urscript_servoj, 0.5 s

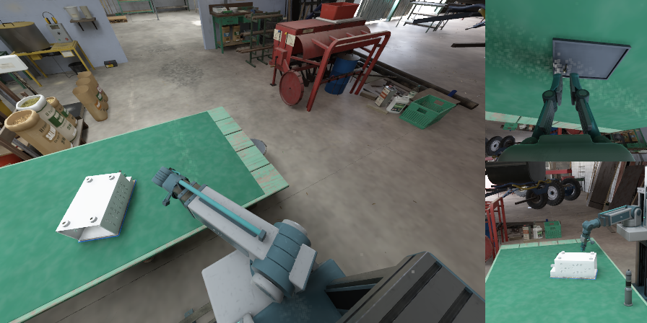R joints -27 85 27 27 -18 -83 -94, 544 174 47, 17 -27 -95, 84 55 0, 11. Torso joints 580. Base. Head -28 50. Camera 23 134 806, 57 -31 -76, -47 -88 0
servoj([-0.4783, 1.4798, 0.027, 0.027, -0.3223, -1.4523, -1.6389])
rq_move(225)
set_torso([0.580])
set_base([0.000, 0.000, 0.0000])
set_head([-0.4925, 0.8647])

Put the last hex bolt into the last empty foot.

servoj([-0.4783, 1.4732, 0.028, 0.027, -0.3187, -1.4453, -1.6367])
